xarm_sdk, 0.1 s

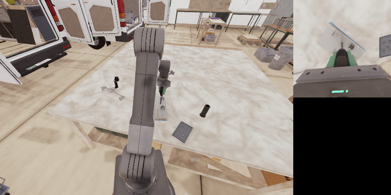R 573 -221 162, -1 0 -100, -85 -53 1, 32. Base. Camera -85 -12 736, 72 -10 -68, -13 -99 0
arm.set_servo_cartesian([572.6, -221.0, 161.9, 179.5, 0.4, -57.8])
arm.set_gripper_position(250)
base.move(0.0, 0.0, 0.0)

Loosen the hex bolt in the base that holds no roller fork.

arm.set_servo_cartesian([573.2, -219.9, 163.2, 179.4, -0.2, -83.7])
arm.set_gripper_position(0)
base.move(0.1, 0.2, 0.0)
